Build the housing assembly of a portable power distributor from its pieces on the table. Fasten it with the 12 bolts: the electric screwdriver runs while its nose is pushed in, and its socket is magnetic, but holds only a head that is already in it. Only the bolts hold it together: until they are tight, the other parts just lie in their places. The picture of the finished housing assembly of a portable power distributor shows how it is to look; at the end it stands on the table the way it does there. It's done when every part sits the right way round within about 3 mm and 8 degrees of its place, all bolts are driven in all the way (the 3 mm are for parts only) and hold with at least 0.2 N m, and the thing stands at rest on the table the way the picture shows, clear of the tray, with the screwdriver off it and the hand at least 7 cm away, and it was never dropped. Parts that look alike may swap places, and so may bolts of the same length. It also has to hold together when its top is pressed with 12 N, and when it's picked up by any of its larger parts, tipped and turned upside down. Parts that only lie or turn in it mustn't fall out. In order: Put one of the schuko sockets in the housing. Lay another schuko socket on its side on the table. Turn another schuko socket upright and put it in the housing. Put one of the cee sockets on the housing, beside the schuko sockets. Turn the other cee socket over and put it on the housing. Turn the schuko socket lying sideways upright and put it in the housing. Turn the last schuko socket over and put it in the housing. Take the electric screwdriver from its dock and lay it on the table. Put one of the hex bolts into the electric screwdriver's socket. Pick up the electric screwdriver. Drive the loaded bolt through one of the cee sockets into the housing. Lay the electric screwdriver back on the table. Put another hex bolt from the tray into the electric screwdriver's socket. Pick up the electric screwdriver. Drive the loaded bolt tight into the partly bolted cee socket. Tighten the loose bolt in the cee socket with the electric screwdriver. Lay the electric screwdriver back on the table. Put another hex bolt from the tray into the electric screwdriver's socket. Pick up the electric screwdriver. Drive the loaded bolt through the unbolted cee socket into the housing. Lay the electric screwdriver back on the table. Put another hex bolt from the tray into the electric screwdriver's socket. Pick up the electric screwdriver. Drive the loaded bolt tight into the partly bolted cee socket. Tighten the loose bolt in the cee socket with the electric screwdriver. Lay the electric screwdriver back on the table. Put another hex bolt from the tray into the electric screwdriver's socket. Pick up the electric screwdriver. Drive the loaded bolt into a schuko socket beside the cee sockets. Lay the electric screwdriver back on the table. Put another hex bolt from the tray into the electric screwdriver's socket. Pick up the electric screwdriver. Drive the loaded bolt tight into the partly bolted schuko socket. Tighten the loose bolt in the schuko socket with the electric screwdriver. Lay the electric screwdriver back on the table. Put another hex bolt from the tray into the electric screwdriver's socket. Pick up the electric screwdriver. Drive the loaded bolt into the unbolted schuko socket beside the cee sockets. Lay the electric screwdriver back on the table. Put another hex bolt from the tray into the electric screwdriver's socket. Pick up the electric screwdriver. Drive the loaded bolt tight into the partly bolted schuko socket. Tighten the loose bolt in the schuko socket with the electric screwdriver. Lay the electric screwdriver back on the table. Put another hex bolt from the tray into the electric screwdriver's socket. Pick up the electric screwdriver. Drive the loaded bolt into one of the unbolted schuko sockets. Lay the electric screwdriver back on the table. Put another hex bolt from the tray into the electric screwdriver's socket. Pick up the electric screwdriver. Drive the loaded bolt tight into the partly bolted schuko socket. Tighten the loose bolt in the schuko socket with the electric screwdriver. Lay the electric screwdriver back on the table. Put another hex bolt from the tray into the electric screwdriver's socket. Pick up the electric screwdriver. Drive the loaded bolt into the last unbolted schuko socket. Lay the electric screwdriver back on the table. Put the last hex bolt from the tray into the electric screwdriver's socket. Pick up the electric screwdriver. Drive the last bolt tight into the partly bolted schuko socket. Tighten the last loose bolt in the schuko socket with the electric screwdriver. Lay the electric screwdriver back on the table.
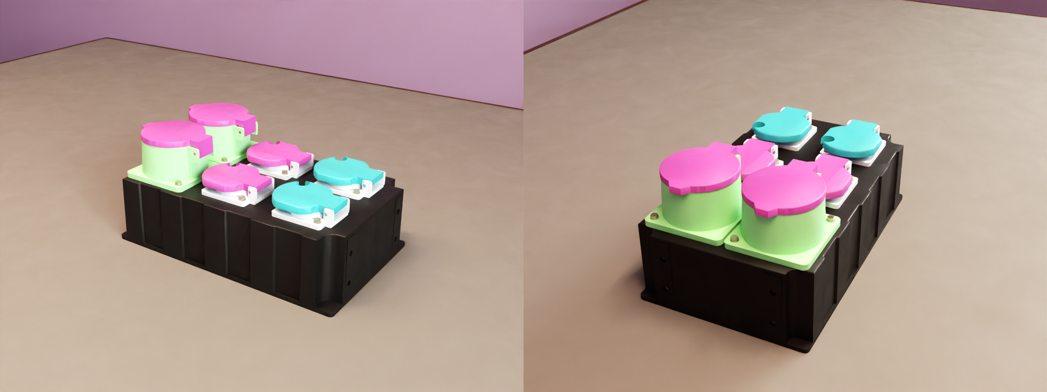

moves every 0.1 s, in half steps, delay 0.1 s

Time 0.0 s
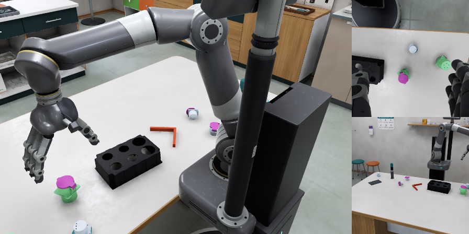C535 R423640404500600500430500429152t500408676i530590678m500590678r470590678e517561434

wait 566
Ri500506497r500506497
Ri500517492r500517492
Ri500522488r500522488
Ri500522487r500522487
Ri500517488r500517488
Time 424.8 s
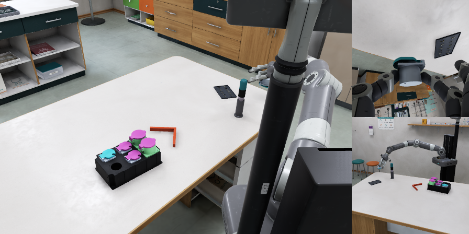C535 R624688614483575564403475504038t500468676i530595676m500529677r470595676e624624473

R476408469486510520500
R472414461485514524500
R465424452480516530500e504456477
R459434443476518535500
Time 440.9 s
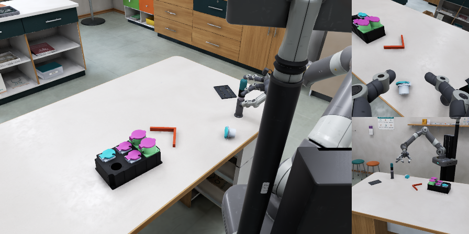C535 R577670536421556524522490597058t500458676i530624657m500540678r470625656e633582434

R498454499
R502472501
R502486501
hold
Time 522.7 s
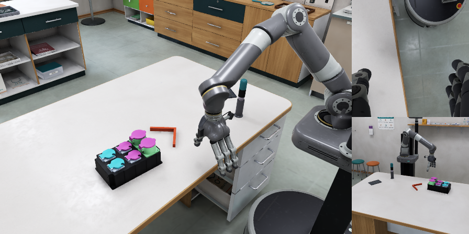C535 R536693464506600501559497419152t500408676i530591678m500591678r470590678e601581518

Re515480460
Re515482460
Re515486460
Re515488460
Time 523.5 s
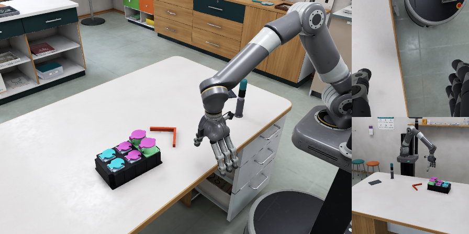C535 R536693464506600501559497419152t500408676i530591678m500591678r470590678e608574500

hold
hold
hold
hold
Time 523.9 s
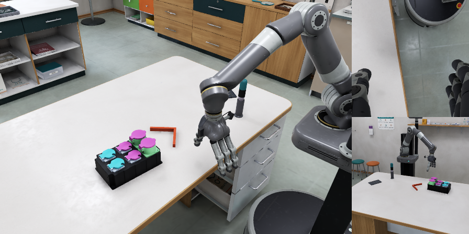C535 R536693464506600501559497419152t500408676i530591678m500591678r470590678e609574499

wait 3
R502498501500502500500t500505500i500495500m500495500r500495500
R504496508503508497500t500512500i500488500m500488500r500488500
R510490519504516493500t500511500i500488500m500489500r500488500
R519484534505528488500t500510499i500489499m500490499r500489499
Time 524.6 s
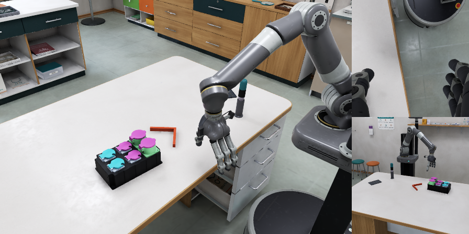C535 R537692466509600502553497416139t500418677i530579678m500580679r470579678e609574499

R527476552506540484500t500507500i500489500m500489500r500489500
R534470568508552478500t500506500i500488500m500489500r500489500
R538466576507562472500t500506500i500488500m500488500r500488500
R540466583506566471500t500507499i500488500m500489500r500488500
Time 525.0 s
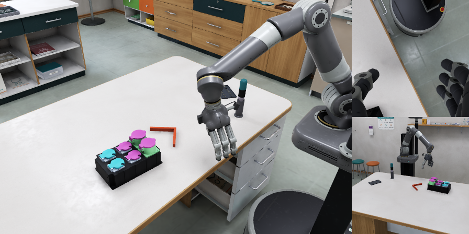C535 R544685479524597501518496402118t500426677i530565678m500567678r470566678e611572503

R540468586502564470500t500508499i500488500m500489500r500488500
R541470589497564469500t500509499i500488500m500488500r500488500
R539472590494566469500t500509500i500488500m500488500r500488500
R544470591490566471500t500510500i500495500m500490500r500495500
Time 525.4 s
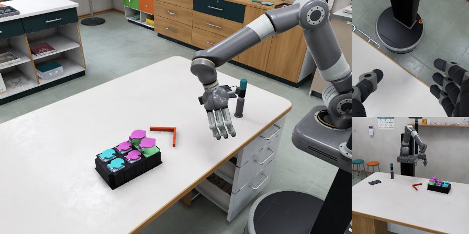C535 R552679495539591486474496404098t500434676i530553678m500554678r470553678e612571509

R546468591488564471500t500511500i500496500m500495500r500496500
R545468590483564473500t500511500m500497500
R543472586481566476500t500511500i500498500r500498500e517498548
R549470585478566479500t500502500i500497500m500497500r500496500
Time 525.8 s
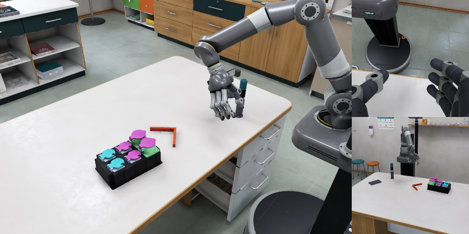C535 R562672514542579456430497428079t500445676i530548678m500547678r470548678e616571520

R552466585476564482500t500510499i500493499m500493499r500493499
R550466586473564485500t500518498i500489499m500489499r500489499
R547468587472564490500t500517498i500492499m500492499r500492499
R547470584472564493500t500497501i500505501m500506501r500506501
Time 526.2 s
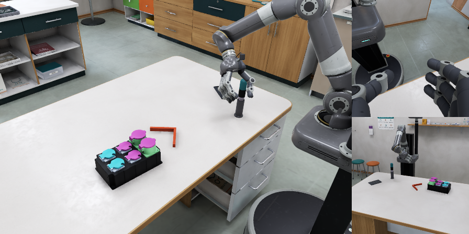C535 R573663534516562423403497477054t500461675i530538677m500538677r470538677e626569533

R550474584470564496500t500490501
R550480584470564498500
R549488585472564502500m500503500r500503500e533504538
R551494579472564508500
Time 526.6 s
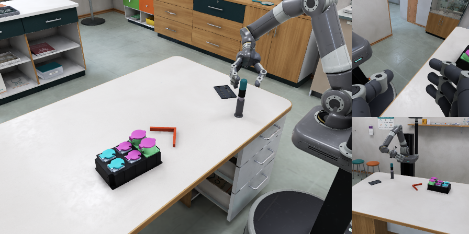C535 R581658551480546413402498521070t500453676i530546678m500546679r470546678e633569540

R553498573473564511500
R556498573476564514500
R555496572477564518500
R553502573480564520500
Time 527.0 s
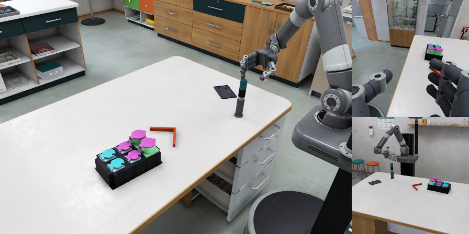C535 R592657568436526427424498565072t500452676i530546678m500547678r470547678e641570548

R549508575482562521500
R540516567486556520500e521522544
R529522556489546517500
R519534537493534512500
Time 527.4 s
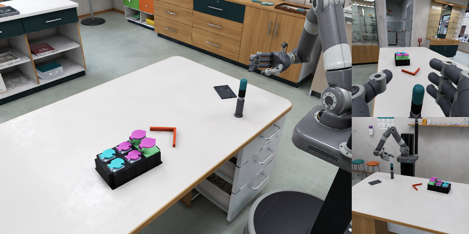C535 R602660586407504464464499593072t500451676i530546678m500547678r470547678e649574559

R512544523495522509500
R505550509
R500554503500502500500
R496556499
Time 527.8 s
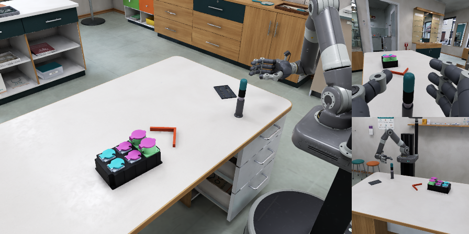C535 R604669589404499473473500596072t500451676i530546678m500547678r470547678e651580566

R496556499
R498556499e486542535
R500554500
R500546500
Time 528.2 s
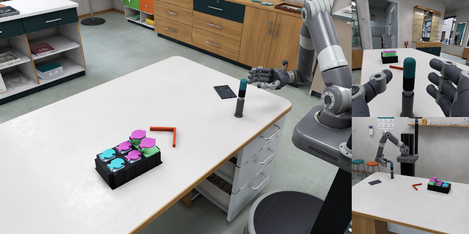C535 R603683589404500473473500596072t500451676i530546678m500547678r470547678e649591577

R503536500
R506526500
R504516501
hold
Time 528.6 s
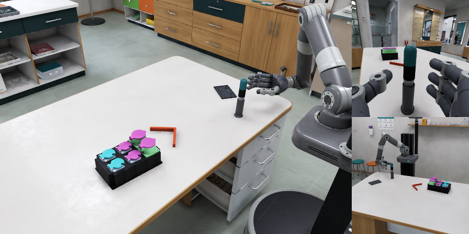C535 R604688589404500473473500596072t500451676i530546678m500547678r470547678e649596580

hold
hold
hold
hold
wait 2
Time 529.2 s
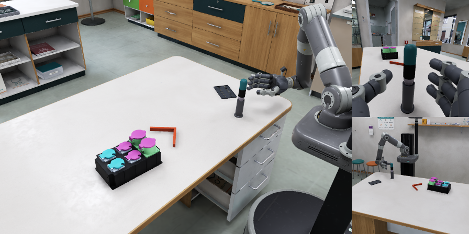C535 R604689589404500473473500596072t500451676i530546678m500547678r470547678e649596581

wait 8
R493500496
R482500493
R468502489
R456504484
R450502482
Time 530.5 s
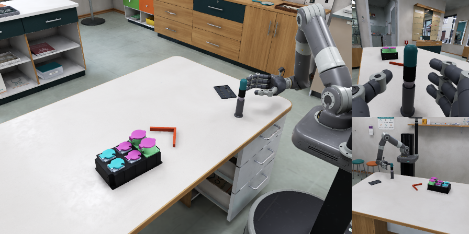C535 R600689588404500473473500596072t500451676i530546678m500547678r470547678e646596580

R450500482e456498484
R461498488
R474500494500502500500
R488500498
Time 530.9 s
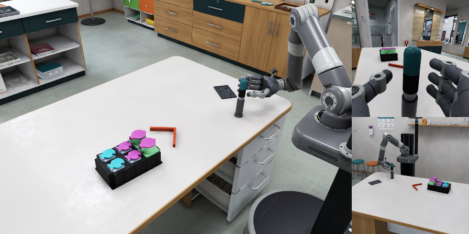C535 R589689584404500473473500596072t500451676i530546678m500547678r470547678e637596577

hold
hold
Rt500505501i500495500m500495500r500495500
hold
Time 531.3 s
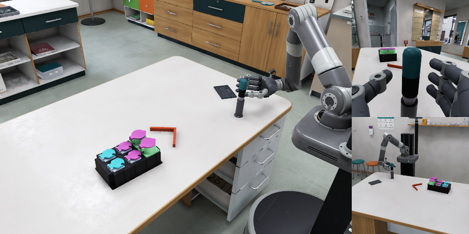C535 R588689584403500474474500597071t500452676i530545678m500546678r470546678e637596577

Rt500505500i500495500m500495500r500495500
Rt500505500i500495500m500495500r500495500
Rt500505500i500495500m500494500r500495500
Rt500505500i500494500m500494500r500495500
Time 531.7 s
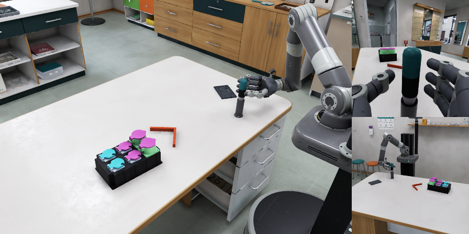C535 R588689584403500474474500597060t500457676i530540678m500540678r470540678e637596577

Rt500505500i500494500m500494500r500495500
Rt500506500i500494500m500494500r500494500
Rt500506500i500494500m500494500r500494500
Rt500506500i500494500m500494500r500494500
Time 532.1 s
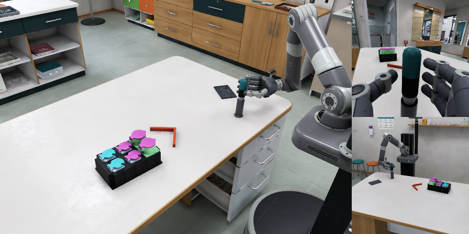C535 R588689584403500474474500597047t500463676i530533678m500533679r470534678e637596577

Rt500506500i500494500m500494500r500494500
Rt500506500i500494500m500494500r500494500
Rt500506500i500494500m500494500r500494500
Rt500506500i500494500m500498500r500494500
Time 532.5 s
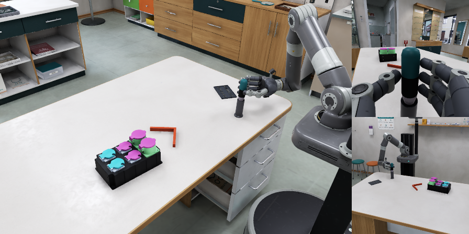C535 R588689584403500474474500597033t500470676i530526679m500526679r470527679e637596577

Rt500506498i500497499m500496499r500497499
Rt500516494i500492497m500491497r500492497
Rt500525490i500487495m500486495r500487495
Rt500526489i500486495m500485495r500486495
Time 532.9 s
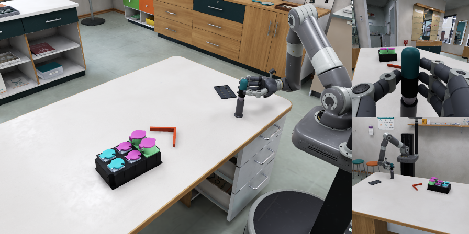C535 R588689584403500474474500597031t500472676i530525678m500526679r470526678e637596577

Ri500485495m500485495r500485495
hold
hold
hold
Rt500525490
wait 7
R502496501
R502488501
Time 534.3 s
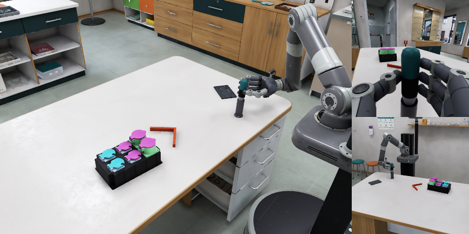C535 R588689584403500474474500597030t500472675i530525678m500525678r470526678e637596577

R503476500
R501460498m500484495
R497444497
R497432497
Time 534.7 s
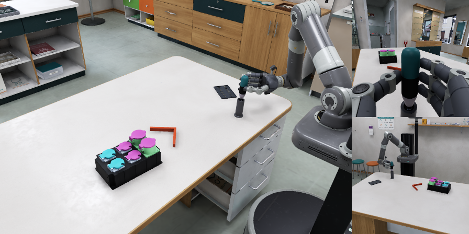C535 R588683584403500474474500597030t500472675i530525678m500525678r470526678e638591574

R500424500e507446448
R502426504
R500436503
R500450503
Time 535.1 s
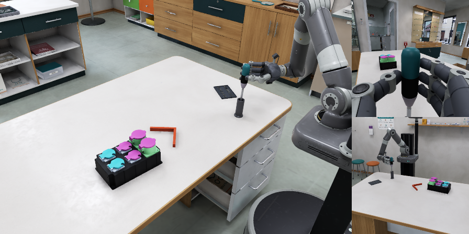C535 R588666584403501474474500597030t500472675i530525678m500525678r470526678e640577560

R499466502
R498480499
R498492499
hold
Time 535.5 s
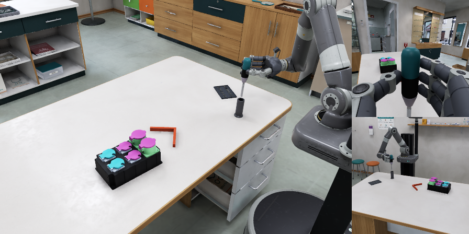C535 R588661584403500474474500597030t500472675i530525678m500525678r470526678e641574556

hold
hold
hold
hold
hold
hold
hold
hold
hold
hold
hold
hold
hold
hold
hold
hold
hold
hold
hold
hold
hold
hold
hold
hold
hold
Rt500524491
hold
hold
hold
hold
hold
Rr500485495
hold
hold
hold
hold
hold
hold
hold
hold
hold
hold
hold
hold
hold
hold
hold
Ri500484495
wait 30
R498496499501498498500
R494490498501496496500
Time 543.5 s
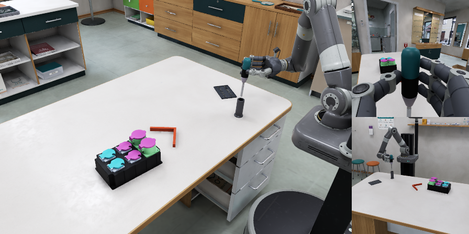C535 R588661584403500474474500597030t500472675i530525678m500525678r470526678e641575556

R487486494503488490500
R475484489508478481500
R460488482514468470500
R444496477522458461500
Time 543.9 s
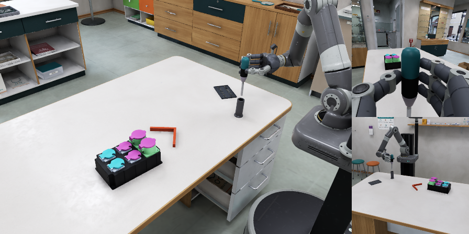C535 R585659583407509465465499594030t500472675i530525678m500525678r470526678e639572551

R435508474528452458500e453494450
R432520472532448459500
R431530471536448460500
R429532472541448464500
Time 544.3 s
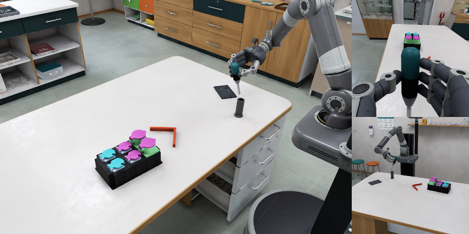C535 R572662576433544440433499574030t500472675i530524678m500525678r470526678e630570541

R428536471544448469500
R429546469547450475500
R435556469546452479500
R445564472544456485500e443520452
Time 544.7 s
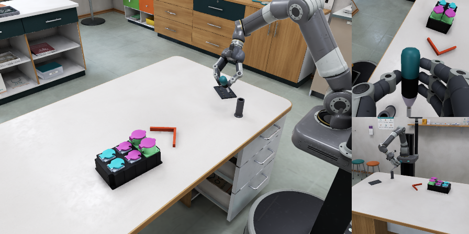C535 R555673569476579444407499538030t500472675i530524678m500525678r470526678e614575531

R451574475542460491500
R456582471539462494500
R459586471537464497500
R459588474536466501500
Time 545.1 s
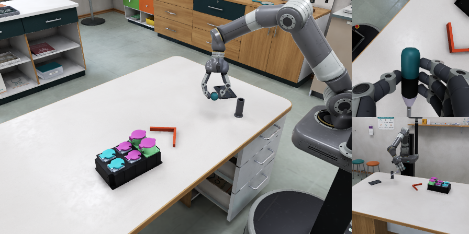C535 R545691564498594466400500507029t500472675i530524678m500525678r470526678e603580521

R462590476534468503500
R467588480531470503500e461528449
R474582484527474505500
R482572487522480505500
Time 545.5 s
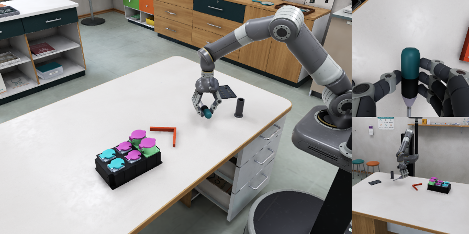C535 R537708560502599487401500485029t500472675i530524678m500525678r470526678e596584514

R489556491516486503500
R498538496509492502500
R501522498
R504510501502500501500
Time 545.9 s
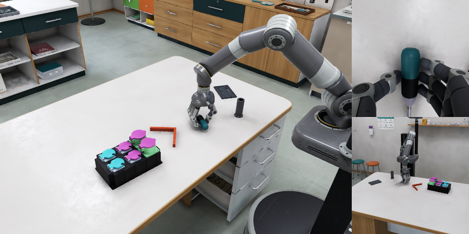C535 R533721558501600499403500474029t500472675i530524678m500525678r470526678e591589509

R503504500
hold
Ri500484494r500485495
hold
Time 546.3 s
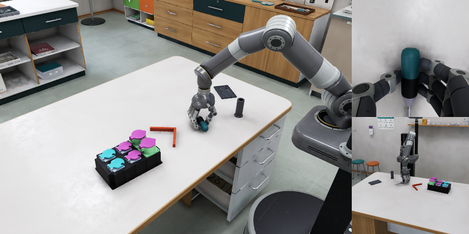C535 R534723558500600500403500474029t500472675i530524678m500525678r470526678e591590509

hold
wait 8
R502500501t500512497i500492498m500492498r500492498
Rt500499500i500499500m500499500r500499500
Rt500499500i500501500m500501500r500502500
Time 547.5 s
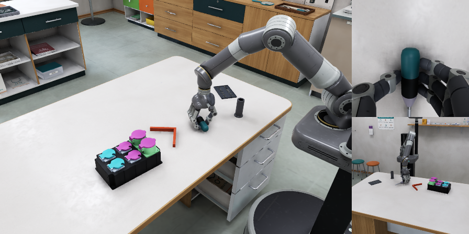C535 R534723558500600500403500474030t500472676i530524678m500525678r470526678e591590509

Rt500498500i500503500m500503500r500503500
Rt500497500i500504500m500504500r500504500
Rt500492500i500509500m500509500r500508500
Rt500491500i500511500m500510500r500509500
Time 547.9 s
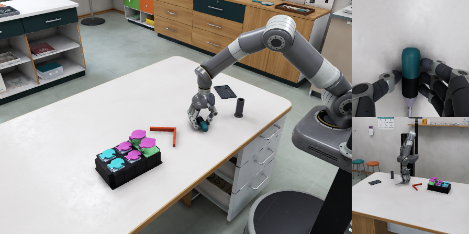C535 R534723558500600500403500474037t500468676i530528679m500529679r470530678e591590509

Ri500508500
Rr500503500
hold
R501486498
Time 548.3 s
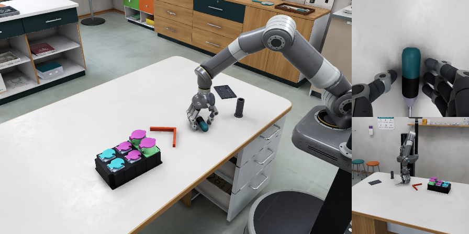C535 R534723558500600500403500474054t500461676i530537679m500538679r470537678e591590509

R501460498
R501442498
R503438497
R501454498e519482487
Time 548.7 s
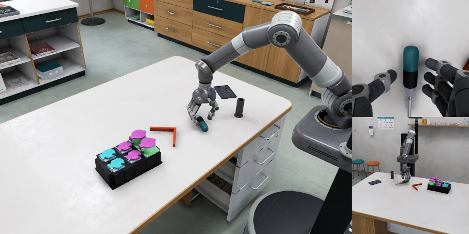C535 R534712558500600500403500474055t500460676i530538679m500538679r470537678e596584508

R500480500
hold
hold
hold
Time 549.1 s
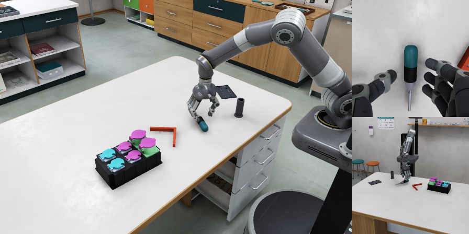C535 R534709558500600500403500474055t500460676i530538679m500538679r470537678e597584506

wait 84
Rr500501500
Rt500492503i500513502m500507502r500513502
Rt500475505i500535503m500524504r500536502
Rt500458503i500566491m500536502r500559495
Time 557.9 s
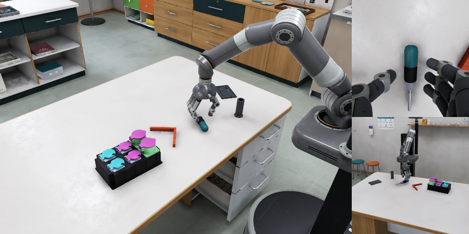C535 R534710558500600500403500474063t500457678i530545680m500542680r470545680e597584506

Rt500456497i500569479m500543497r500567481
Rt500471495i500550476m500530495r500543483
Rt500485496i500523484r500521488
Rt500490497i500509492r500514489
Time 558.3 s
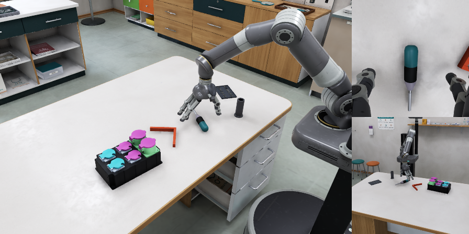C535 R534709558500600500403500474150t500414678i530619662m500587679r470613666e597584506

Rt500495498
Rm500501500
hold
hold
hold
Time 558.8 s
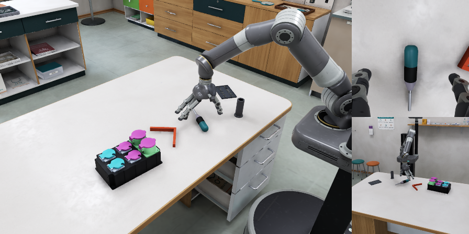C535 R534709558500600500403500474152t500408676i530624657m500590678r470625657e597584506

R502498504500502500500t500508500m500492500
R507498514500508500500t500512500m500488500
R514500530500518503500t500512500m500489500
R521502546500530503500t500510500m500489500
R528502563500540503500t500508500m500489500
